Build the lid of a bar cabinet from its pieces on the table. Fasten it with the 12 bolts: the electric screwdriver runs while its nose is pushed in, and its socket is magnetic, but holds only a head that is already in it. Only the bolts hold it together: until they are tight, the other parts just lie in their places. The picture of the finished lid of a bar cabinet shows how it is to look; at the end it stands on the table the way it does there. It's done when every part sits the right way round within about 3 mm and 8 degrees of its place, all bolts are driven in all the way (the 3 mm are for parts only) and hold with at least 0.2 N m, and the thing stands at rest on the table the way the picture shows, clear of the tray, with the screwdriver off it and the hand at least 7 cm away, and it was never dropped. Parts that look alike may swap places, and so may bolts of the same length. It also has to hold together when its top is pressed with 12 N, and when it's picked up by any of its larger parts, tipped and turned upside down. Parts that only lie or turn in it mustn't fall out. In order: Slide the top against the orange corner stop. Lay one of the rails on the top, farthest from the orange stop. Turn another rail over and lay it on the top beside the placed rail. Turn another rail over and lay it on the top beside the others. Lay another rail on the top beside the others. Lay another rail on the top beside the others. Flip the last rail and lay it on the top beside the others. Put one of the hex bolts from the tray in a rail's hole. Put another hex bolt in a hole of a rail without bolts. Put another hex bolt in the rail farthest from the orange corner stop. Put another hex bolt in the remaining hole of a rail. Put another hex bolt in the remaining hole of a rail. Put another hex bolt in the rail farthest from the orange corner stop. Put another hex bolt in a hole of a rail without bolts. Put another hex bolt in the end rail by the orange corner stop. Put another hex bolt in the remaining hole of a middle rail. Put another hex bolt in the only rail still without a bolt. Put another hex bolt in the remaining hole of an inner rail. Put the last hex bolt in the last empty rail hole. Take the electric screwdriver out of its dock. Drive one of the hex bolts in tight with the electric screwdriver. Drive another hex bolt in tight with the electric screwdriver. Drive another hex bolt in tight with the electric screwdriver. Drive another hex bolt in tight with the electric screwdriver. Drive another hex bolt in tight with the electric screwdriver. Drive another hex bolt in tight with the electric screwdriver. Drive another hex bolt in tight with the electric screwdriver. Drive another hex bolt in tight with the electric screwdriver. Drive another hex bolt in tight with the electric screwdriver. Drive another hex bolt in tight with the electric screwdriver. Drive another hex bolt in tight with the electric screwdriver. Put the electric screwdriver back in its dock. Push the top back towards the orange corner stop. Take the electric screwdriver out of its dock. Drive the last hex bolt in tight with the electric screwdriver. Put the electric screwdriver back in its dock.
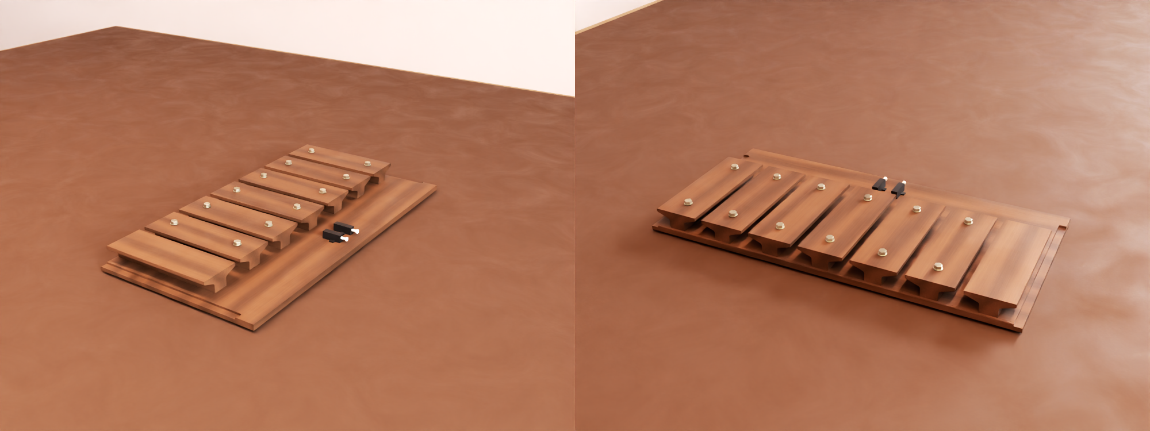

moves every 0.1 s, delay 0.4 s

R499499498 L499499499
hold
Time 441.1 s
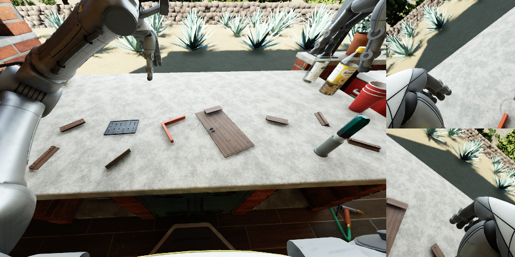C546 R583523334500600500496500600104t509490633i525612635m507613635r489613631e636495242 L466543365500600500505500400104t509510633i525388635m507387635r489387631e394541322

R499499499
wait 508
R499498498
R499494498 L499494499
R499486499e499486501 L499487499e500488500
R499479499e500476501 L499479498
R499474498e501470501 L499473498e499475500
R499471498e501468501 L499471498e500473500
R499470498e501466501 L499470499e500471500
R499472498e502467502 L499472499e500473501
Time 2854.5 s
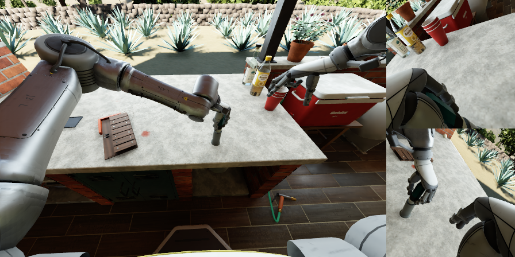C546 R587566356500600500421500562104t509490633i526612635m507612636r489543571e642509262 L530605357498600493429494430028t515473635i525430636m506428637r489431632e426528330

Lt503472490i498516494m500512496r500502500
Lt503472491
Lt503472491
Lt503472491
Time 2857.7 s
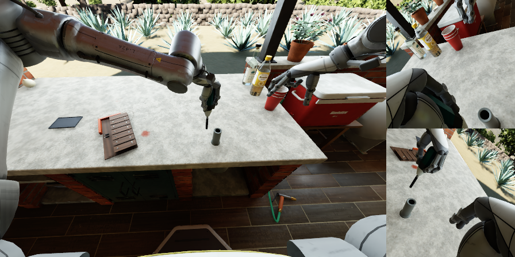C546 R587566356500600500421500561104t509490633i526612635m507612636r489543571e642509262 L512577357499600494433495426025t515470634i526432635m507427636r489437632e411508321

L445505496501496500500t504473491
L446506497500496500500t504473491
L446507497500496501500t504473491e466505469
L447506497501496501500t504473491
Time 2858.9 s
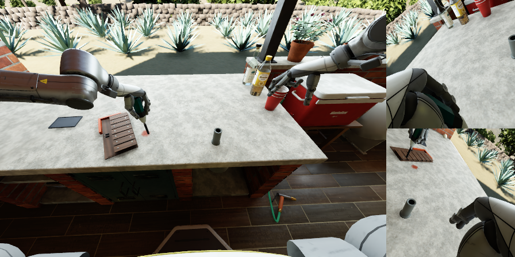C546 R587565356500600500421500562104t509490633i526612635m507612636r489543571e643509262 L445584354500600497446498416025t515470634i526432635m507427636r489437632e361514282

L487515499t504473491
L496510499t504473491
Lt504473491i497515495
L501500498t504473491
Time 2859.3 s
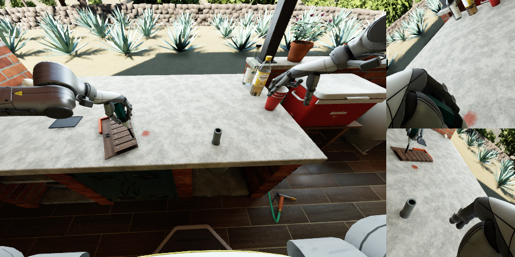C546 R587565356500600500421500561104t509490633i526612635m507612636r489543571e643510263 L425590353500600499451499413025t515470634i526432635m507427636r489437632e354518268

Lt505473491
Lt505473491
Lt505473491
Lt505473491
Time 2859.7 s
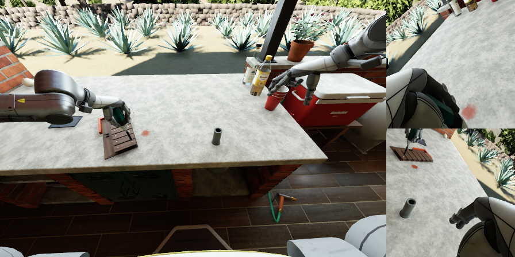C546 R587565356500600500421500562104t509490633i526612635m507612636r489543571e643509263 L422595353500600499451499413025t515470634i526432635m507427636r489437632e353519267

Lt505473491
Lt505473491
Lt505473491
Lt505473491
Lt505473491
Lt505473491
Lt505473491
Lt505473491
Lt505473491
Lt505473491
Lt505473491
Lt505473491
Lt505473491
Lt505473491
Lt505473491
Lt505473491
Lt505473491
Lt505473491
Lt505473491
Lt505473491
Lt505473491
Lt505473491m499514494
Lt505473491
Lt505473491m500514494
Lt505473491
Lt505473491
Lt505473491
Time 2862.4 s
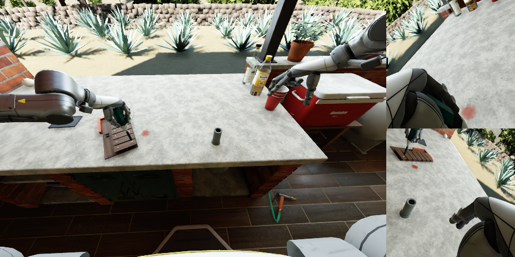C546 R587565356500600500421500562104t509490633i526612635m507612636r489543571e643509263 L422595353500600499451499413025t515470634i525432635m506427636r489437632e353519267

Lt505473491
Lt505473491
Lt505473491
Lt505473491
